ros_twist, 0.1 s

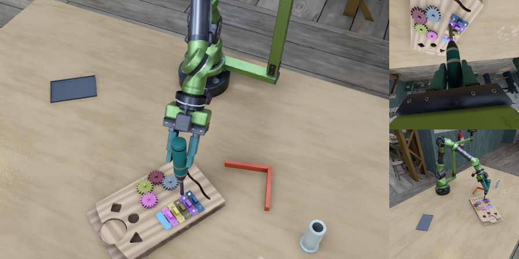R 448 135 205, 57 7 -82, -14 99 -1, 37. Camera 936 397 993, -57 -26 -78, -42 91 0

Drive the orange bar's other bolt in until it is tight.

twist: {linear: {x: 0.007, y: 0.016, z: -0.006}, angular: {x: 0.01, y: -0.02, z: -0.52}}
gripper: {position: 0.000}
